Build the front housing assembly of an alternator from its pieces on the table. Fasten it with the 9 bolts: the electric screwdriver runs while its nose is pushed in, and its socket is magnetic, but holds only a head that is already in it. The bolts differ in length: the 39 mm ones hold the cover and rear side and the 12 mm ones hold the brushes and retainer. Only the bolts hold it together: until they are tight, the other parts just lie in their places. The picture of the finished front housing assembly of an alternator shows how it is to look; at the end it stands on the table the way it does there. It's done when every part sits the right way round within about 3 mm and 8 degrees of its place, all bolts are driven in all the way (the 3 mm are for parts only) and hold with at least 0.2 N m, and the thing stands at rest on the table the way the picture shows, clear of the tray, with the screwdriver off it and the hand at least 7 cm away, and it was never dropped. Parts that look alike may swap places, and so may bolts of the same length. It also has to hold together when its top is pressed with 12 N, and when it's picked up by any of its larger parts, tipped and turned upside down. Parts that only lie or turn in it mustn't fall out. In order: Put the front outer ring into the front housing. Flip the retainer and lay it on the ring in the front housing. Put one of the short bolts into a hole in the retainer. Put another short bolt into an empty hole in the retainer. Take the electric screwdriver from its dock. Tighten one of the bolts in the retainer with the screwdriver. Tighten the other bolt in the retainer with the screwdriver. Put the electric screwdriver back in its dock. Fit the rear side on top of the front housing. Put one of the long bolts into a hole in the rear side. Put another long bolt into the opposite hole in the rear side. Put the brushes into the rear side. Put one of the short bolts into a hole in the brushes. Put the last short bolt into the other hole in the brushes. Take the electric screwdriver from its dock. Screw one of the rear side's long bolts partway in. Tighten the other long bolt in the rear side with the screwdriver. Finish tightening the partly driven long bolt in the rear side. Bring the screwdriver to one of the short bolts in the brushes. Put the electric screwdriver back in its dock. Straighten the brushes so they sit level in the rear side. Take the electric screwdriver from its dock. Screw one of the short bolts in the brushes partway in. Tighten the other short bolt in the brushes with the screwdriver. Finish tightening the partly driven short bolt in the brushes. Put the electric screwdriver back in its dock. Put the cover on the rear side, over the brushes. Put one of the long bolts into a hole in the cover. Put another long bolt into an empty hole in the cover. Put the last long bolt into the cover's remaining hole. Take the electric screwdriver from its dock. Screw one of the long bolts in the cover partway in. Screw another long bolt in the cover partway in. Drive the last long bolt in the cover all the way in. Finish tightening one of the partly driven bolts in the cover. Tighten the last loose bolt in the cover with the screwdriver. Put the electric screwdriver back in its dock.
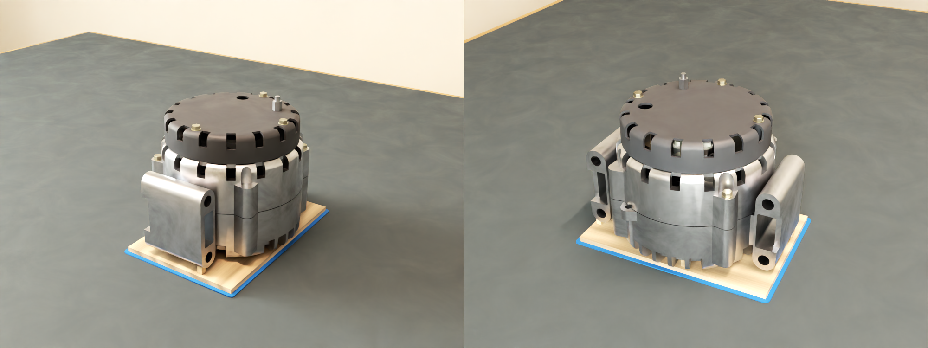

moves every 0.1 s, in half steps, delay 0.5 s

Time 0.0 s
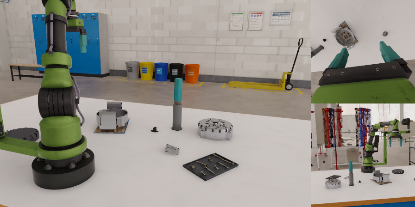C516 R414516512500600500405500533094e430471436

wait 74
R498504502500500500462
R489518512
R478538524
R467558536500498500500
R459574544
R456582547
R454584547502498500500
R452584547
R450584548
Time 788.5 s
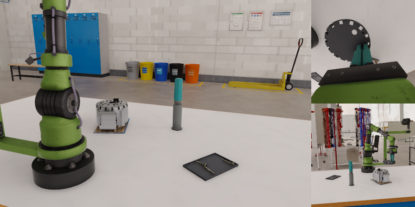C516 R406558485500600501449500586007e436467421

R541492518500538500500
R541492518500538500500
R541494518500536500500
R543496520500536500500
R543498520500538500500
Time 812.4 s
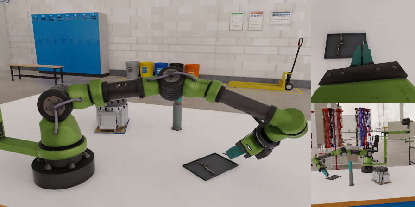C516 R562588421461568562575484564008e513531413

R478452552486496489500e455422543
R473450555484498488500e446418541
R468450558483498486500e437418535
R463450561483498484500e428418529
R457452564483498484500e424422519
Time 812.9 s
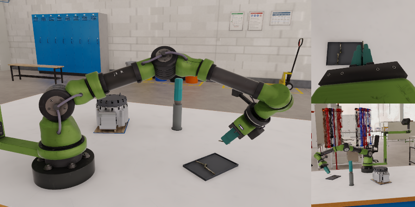C516 R559579431465576555572484567008e509518423

R452452565481498483500e420426510
R448452564481496483500e417434504
R445452563481496483500e419440496
R439454562481496483500e420448490
R437454559481496483500
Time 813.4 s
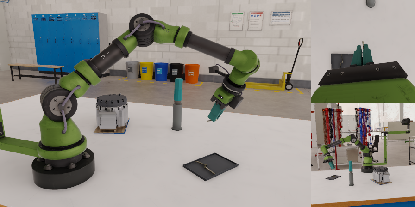C516 R550565447476587542569485571008e493496433

R438456558483496484500e434466485
R441460550487494487500
R447466543489494487500
R455474535490494490500
R466482523493496494500
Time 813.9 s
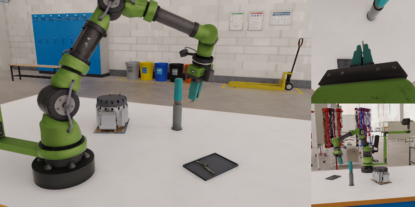C516 R535552464490596525564487576008e470478433

R481488512497498497500e492496490
R493496505
hold
hold
hold
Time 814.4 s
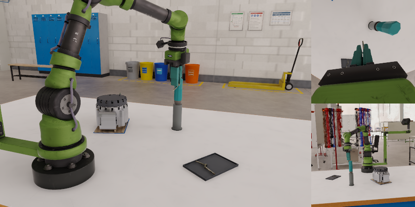C516 R521543476501599514558488580008e455471430

hold
R490502506497498497500
R472506516492498492500
R451508528487498485500
R434510538482496479500
R422512544477496476500
R417514547477498476500
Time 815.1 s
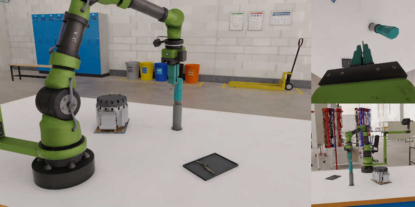C516 R519542477502599512558489581008e454470429

R415514548477498474500
R417512551477498474500
R417510551477498474500
R417510551479498475500
R419512549479498475500
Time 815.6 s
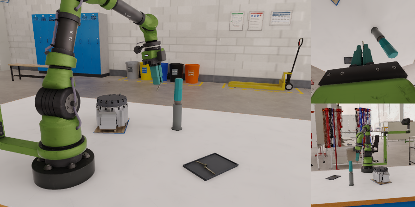C516 R503545486519598497553492584008e446469429

R421514548479498475500
R434514538484498480500
R453516526489500485500
R474514515494500492500
R490506506
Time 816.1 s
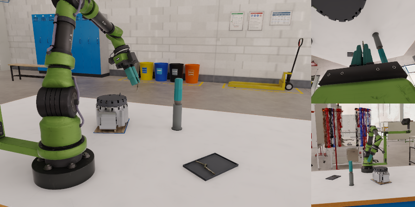C516 R480548500543588478551497586008e438473440

R500502502500500500500
R500500500
hold
hold
hold
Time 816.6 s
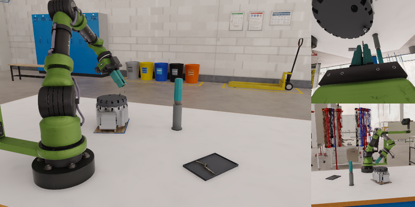C516 R467551508555577469550500587008e429481453

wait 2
R500504500
R500514500496500501500
R502522500493500503500
R502516500
R500510500500500502500
R500506500
R500506500
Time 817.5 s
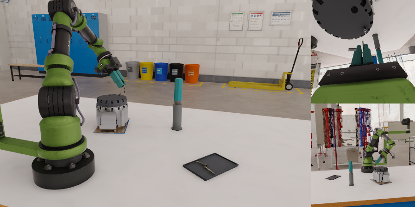C516 R467552508555578468550500587008e429481453

R500506500
R500508500
R500508500
R500506500
hold
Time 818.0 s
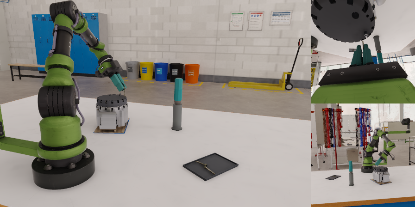C516 R467556508553578466550503587008e429483455

hold
hold
hold
hold
R500502500
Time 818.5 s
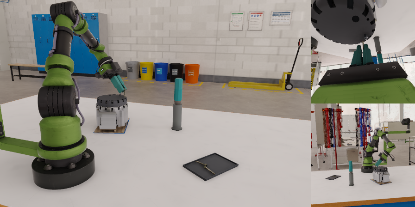C516 R467557508553578466550503587008e429483456

R500506500
R500510500
R500510500
R500510500
R500510500
R500508500
hold
R500500500
hold
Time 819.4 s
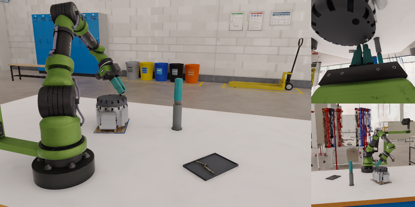C516 R467559508553578466550503587008e429483456

hold
R500500500500500500515
R500500500500500500506
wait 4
R500498500
R500488500
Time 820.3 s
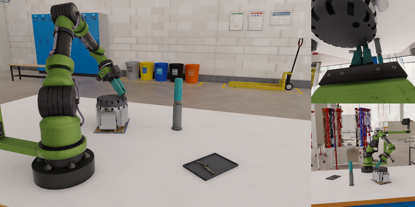C516 R467561508553578466550503587008e429484457

R500476500500500500526
R500468500
R500466500
R500468500
R500472500
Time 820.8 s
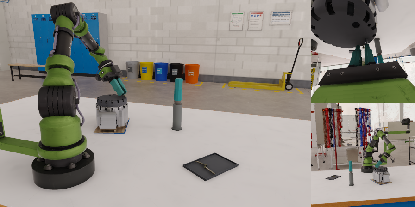C516 R467561508553578466550503587014e429484457

R500484500
hold
hold
hold
hold
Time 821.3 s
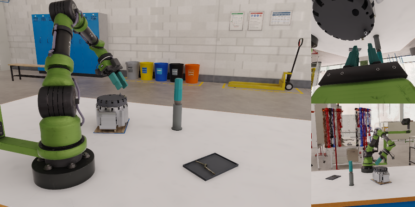C516 R467553508553578467550503587037e429482454

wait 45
R502500500500500500492
R509504496502494502500
R519508490503484505500
R531512482503476507500
R542516477504470509500
R546516471504468511500
R544516471503466513500
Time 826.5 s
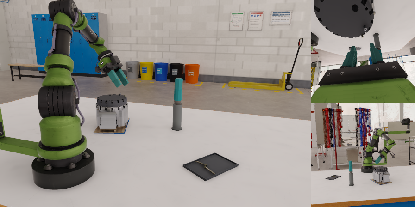C516 R467551508553578466550503587040e429481454

R544516469503464513500
R546516468503464513500
R544516467501466513500
R543518467501466513500
R543518467499466512500
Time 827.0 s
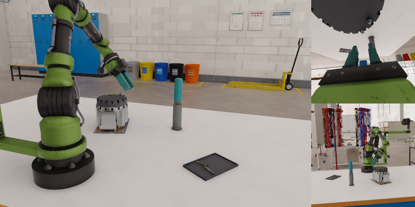C516 R476554503554582481529503596032e434475444

R541518464499466512500
R539518462497466512500
R539518462497466512500
R540518460497464512500
R538518457495464511500
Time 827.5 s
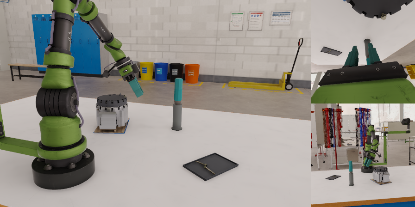C516 R488559494546589500495503600032e440469431

R536518457493464511500
R536518459493464511500
R536516457493464511500
R535516455491464510500
R535516455492464508500
